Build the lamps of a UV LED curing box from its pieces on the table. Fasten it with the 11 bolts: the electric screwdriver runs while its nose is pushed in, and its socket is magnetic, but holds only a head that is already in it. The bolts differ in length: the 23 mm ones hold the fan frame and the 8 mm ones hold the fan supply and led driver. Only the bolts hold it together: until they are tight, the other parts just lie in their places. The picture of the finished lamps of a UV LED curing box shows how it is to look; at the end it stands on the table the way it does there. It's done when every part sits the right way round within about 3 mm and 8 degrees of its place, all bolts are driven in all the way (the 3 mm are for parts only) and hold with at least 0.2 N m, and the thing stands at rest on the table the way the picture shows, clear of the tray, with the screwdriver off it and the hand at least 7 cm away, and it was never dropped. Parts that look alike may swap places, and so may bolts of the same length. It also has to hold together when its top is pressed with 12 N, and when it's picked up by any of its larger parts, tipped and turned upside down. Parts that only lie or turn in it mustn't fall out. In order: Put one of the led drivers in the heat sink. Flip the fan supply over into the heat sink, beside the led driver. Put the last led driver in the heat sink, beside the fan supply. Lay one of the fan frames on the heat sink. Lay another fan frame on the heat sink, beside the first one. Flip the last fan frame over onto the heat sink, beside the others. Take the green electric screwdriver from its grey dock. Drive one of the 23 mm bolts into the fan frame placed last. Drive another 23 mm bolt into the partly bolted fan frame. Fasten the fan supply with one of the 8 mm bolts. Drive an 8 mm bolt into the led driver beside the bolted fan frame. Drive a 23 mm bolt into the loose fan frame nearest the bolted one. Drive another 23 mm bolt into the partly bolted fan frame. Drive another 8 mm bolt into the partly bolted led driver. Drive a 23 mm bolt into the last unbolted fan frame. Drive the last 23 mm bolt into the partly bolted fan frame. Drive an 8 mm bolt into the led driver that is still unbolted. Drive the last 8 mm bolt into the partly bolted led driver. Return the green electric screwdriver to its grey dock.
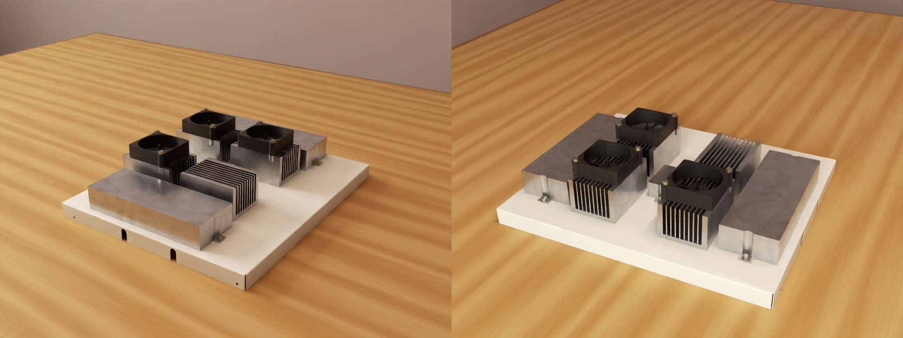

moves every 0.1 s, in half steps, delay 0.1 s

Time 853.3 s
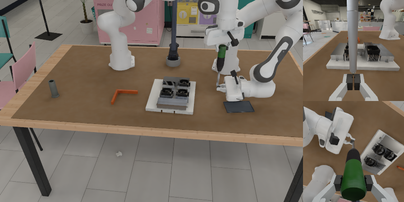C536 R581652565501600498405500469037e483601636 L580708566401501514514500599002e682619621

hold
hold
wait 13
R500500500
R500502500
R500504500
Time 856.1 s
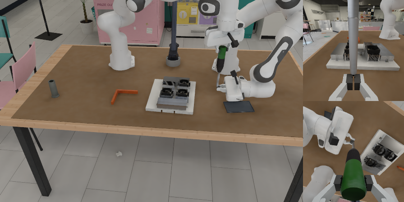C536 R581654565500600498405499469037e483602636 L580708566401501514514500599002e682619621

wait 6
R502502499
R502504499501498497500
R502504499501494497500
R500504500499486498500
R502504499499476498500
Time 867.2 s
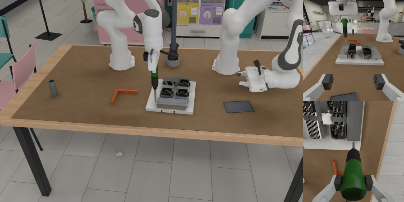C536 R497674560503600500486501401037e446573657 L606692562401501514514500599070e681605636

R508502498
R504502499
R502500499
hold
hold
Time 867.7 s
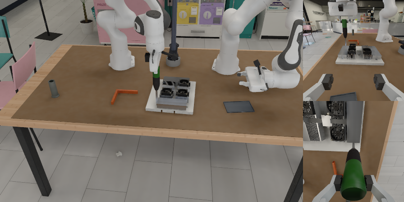C536 R499675560503600500486501401037e446574656 L606692562401501514514500599070e681605636

hold
hold
hold
hold
R501498502
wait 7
R500500500
R500502500
R500504500
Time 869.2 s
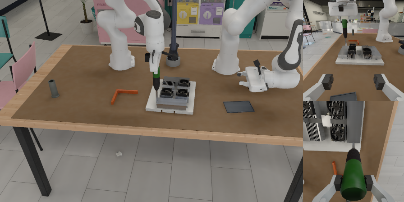C536 R499675560503600500485501401037e446574656 L606692562401501514514500599070e681605636

R500504500
R500504500
R500504500
R500502500
R500502500
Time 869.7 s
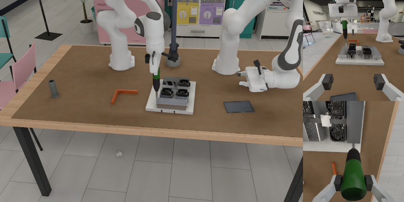C536 R499676560502600500485501401037e446574655 L606692562401501514514500599070e681605636

R500504500
hold
hold
hold
R501500502
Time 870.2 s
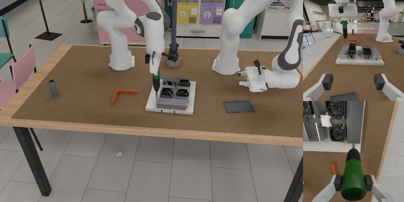C536 R499677560502600500486501401037e446574655 L606692562401501514514500599070e681605636

hold
R500502500
hold
hold
hold
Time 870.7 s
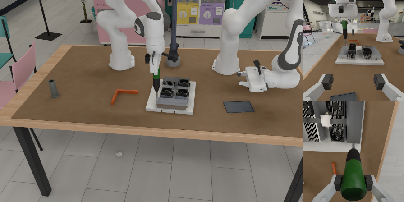C536 R499677560502600500486501401037e446574655 L606692562401501514514500599070e681605636

hold
hold
R500504500
hold
R500506500
R500506500
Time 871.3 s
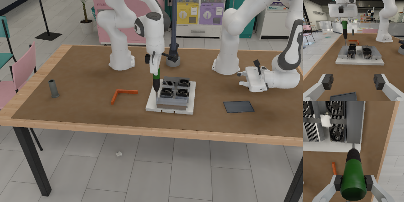C536 R499677560502600500485501401037e446574655 L606692562401501514514500599070e681605636

R500506500
R500506500
hold
hold
R500506500
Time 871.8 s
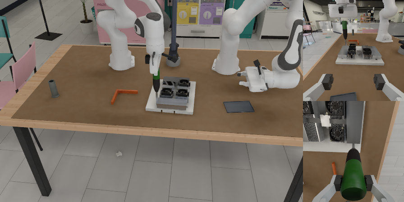C536 R499677560502600500486501401037e446575654 L606692562401501514514500599070e681605636

hold
hold
hold
R498506501
hold
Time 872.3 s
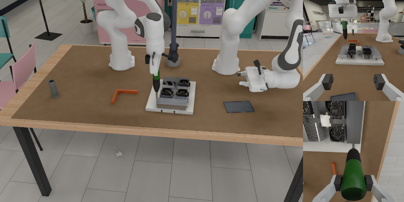C536 R499677560502600501486501401037e446575654 L606692562401501514514500599070e681605636

hold
R500506500
hold
hold
R500506500
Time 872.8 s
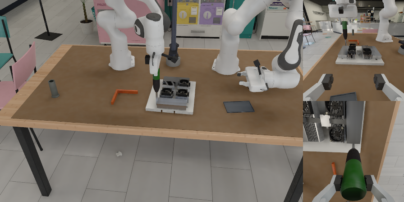C536 R499678560503600501486501401037e446575654 L606692562401501514514500599070e681605636

hold
hold
R499506503
hold
R500506500
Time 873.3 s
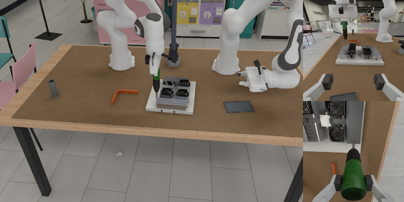C536 R499678560503600500486501401037e446575654 L606692562401501514514500599070e681605636

R500508500
R500508500
hold
hold
hold
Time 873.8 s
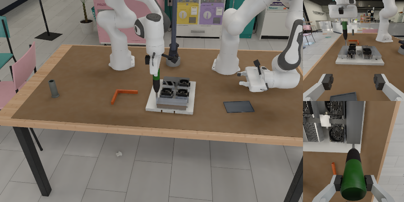C536 R499678560503600500486501401037e446575654 L606692562401501514514500599070e681605636

hold
hold
hold
hold
hold
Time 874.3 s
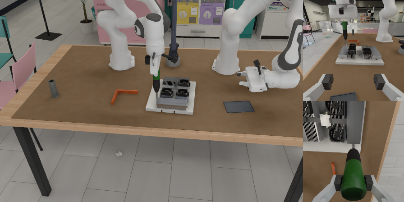C536 R499678560502600500486501401037e446575654 L606692562401501514514500599070e681605636

hold
hold
hold
hold
hold
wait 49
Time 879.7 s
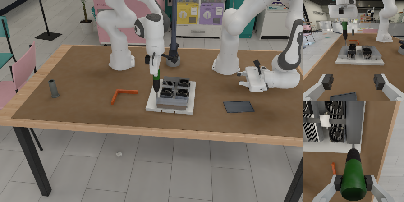C536 R499678560503600500486501401037e446575654 L606692562401501514514500599070e681605636

hold
hold
hold
hold
hold
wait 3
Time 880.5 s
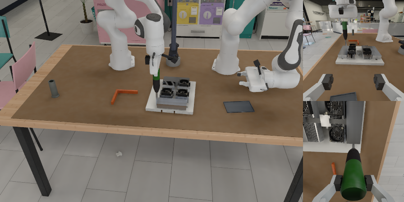C536 R499678560503600500486501401037e446575654 L606692562401501514514500599070e681605636

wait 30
R500504500
R500500500
R500496500
R500492500
R500488500
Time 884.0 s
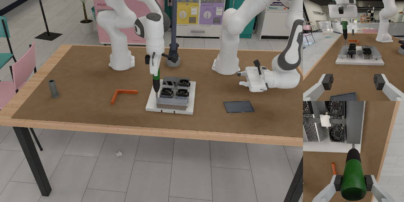C536 R499677560503600500486501401037e446575654 L606692562401501514514500599070e681605636

R500478500
R497462499
R497452499
R493438498
R487424500
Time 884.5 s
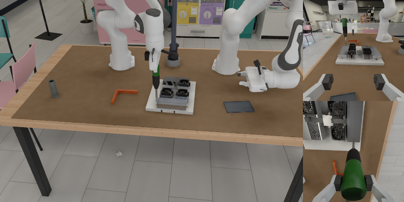C536 R499671560503600500486501401037e447573658 L606692562401501514514500599070e681605636

R472422504
R457436509
R435458512
R417478517
R404490521
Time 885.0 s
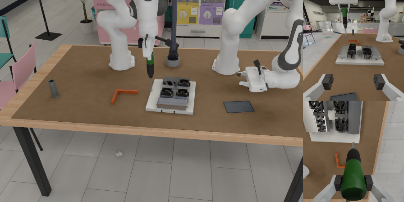C536 R490655561503600500486500401037e447570669 L606692562401500514514500599070e681605636

R405492525
R401492526
R401492524
R401494524
R401496524
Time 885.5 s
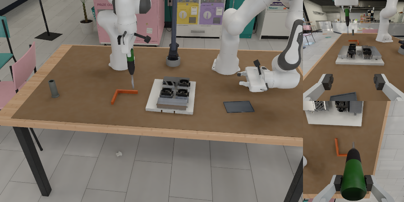C536 R464654567503600500486500401037e446569682 L606692562401501514514500599070e681605636

R401494524
R400490523
R399490519
R398492517
R398496517
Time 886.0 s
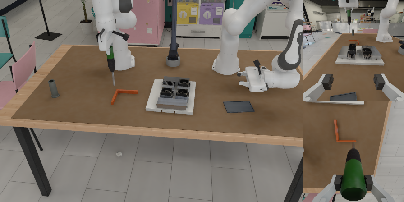C536 R438652573503600500486500401037e445569689 L606692562401501514514500599070e681605636

R398496517
R399496519
R400494521
R401494524
R402496528
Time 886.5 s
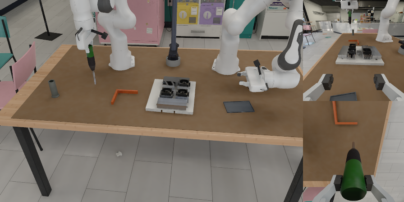C536 R411652578503600500486500401037e442569690 L606692562401501514514500599070e681605636

R401496533
R402494535
R402492535
R401494531
R401496526
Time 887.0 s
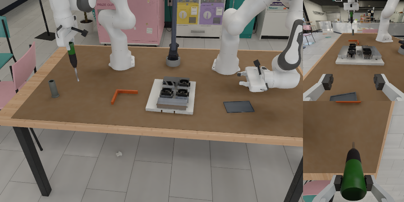C536 R386651586503600500486500401037e439569689 L606692562401501514514500599070e681605636

R403498526
R403496526
R403494524
R410496522
R422498518
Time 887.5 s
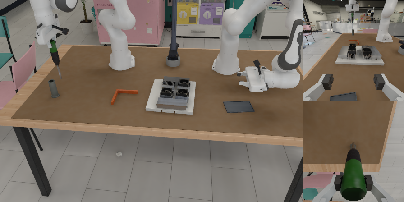C536 R360650593503600500486500401037e433569683 L606692562401501514514500599070e681605636

R443498511
R463496507
R484496503
hold
R500496500
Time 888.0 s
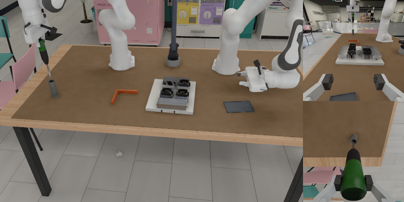C536 R346650596503600500486500401037e428569678 L606692562401501514514500599070e681605636

R500496500
hold
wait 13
R500500500
R500504500
R499512498
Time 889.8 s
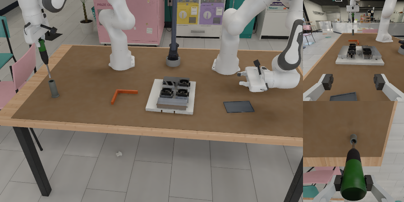C536 R346650596503600499486500401037e428569678 L606692562401501514514500599070e681605636

R497522499
R498536501
R498548501
R500556500
R500562500
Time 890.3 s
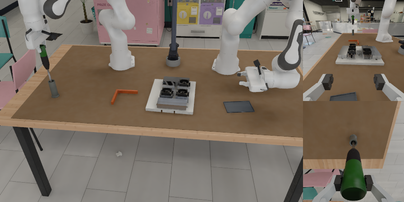C536 R346660596503600499486500401037e426570676 L606692562401501514514500599070e681605636

R497564499
R499560498
R501550497
R502536499
R501526502
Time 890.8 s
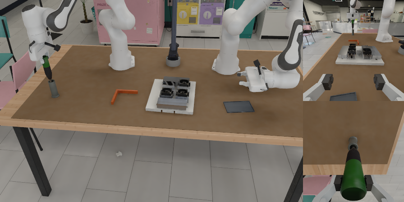C536 R346675596503600500486500401037e423571669 L606692562401501514514500599070e681605636

R500516500
R500510500
R500508500
hold
R500502500
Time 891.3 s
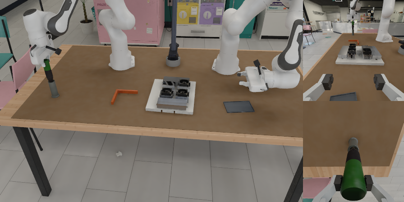C536 R346680596503600500485500401037e421572667 L606692562401501514514500599070e681605636

R500502500498500501525
hold
hold
hold
hold
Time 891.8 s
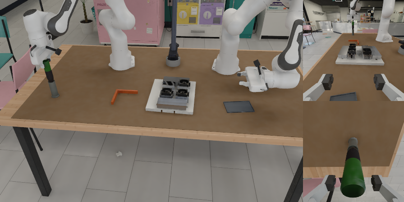C536 R346680596503600499485500401062e421572667 L606692562401501514514500599070e681605636

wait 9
R500496500
R498490501
R498478501
R499464503
R501450502
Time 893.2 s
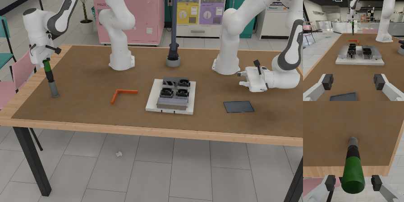C536 R346678596503600499485499401062e422572668 L606692562401501514514500599070e681605636

R501444502
R500452500
R500468500
R500484500
R499492498
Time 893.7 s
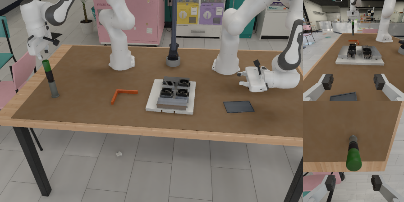C536 R346666596503600499485499401062e425570673 L606692562401501514514500599070e681605636

hold
R500500500
hold
hold
hold
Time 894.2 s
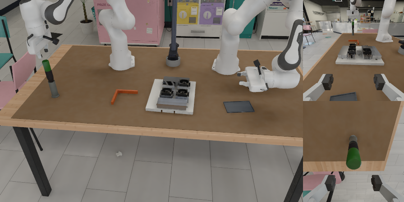C536 R346665596503600499486499401062e425570673 L606692562401501514514500599070e681605636

hold
hold
hold
hold
hold
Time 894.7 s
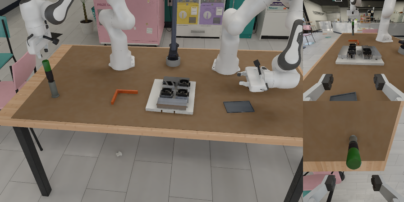C536 R346665596503600499486499401062e425570673 L606692562401501514514500599070e681605636

done
